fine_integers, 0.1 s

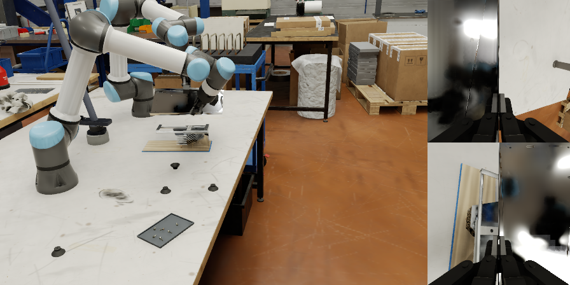R 487 -23 177, -59 34 -73, -13 85 51, 1. L 429 93 250, -6 49 -87, -13 86 50, 1. Camera 982 -1584 703, -24 89 -38, 97 24 -4
48665,-2286,17689,3850,-24614,-6196,61,42854,9316,25025,2243,-30021,-7996,63

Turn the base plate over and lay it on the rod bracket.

47790,-3342,17738,3481,-24932,-4862,0,41812,8985,23883,2271,-30442,-6398,0
